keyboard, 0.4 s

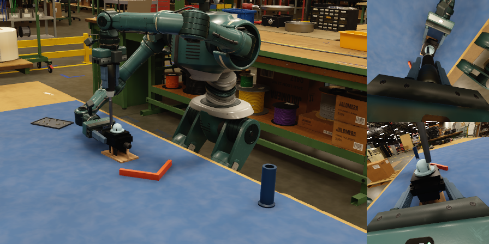R -232 559 1602, 66 14 -74, -75 0 -66, 72. L -237 362 1585, 0 100 0, 66 0 75, 34. Base. Camera 1377, 1 30 96, 100 -2 0

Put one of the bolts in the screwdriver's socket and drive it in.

R> x10 L> f8 s2 x34
